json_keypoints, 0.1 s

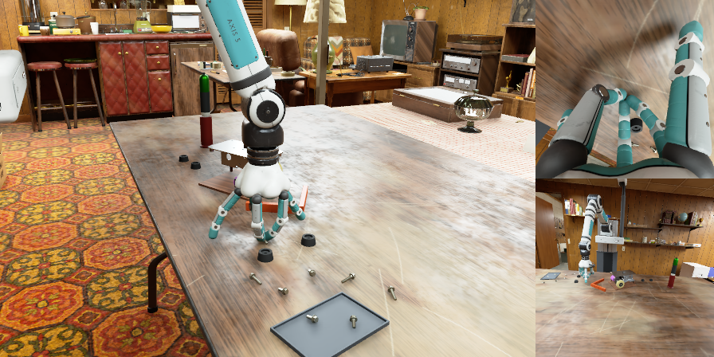R 557 -92 15, 0 0 -100, -1 -100 0, 4, tips 0 -9 145, 102 -33 139, 6 8 145, -7 8 145, -93 -30 143. Base. Camera 230 -858 437, 38 86 -35, 92 -40 0
{"arm": {"points": [557.1, -91.7, 135.5, 556.9, -80.1, 15.4, 556.6, -104.2, 15.5], "thumb": [0.0, -9.4, 145.1], "index": [101.9, -32.9, 138.6], "middle": [5.9, 8.4, 145.4], "ring": [-6.6, 8.1, 145.4], "little": [-92.9, -30.4, 142.7]}, "base": [0.0, 0.0, 0.000]}

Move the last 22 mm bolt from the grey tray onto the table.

{"arm": {"points": [557.2, -92.3, 134.1, 557.1, -81.1, 14.1, 556.8, -104.2, 14.1], "thumb": [0.0, -9.4, 145.2], "index": [101.4, -32.7, 138.7], "middle": [5.9, 8.9, 145.4], "ring": [-6.1, 8.6, 145.4], "little": [-92.9, -30.5, 142.7]}, "base": [0.1, 0.0, 0.000]}
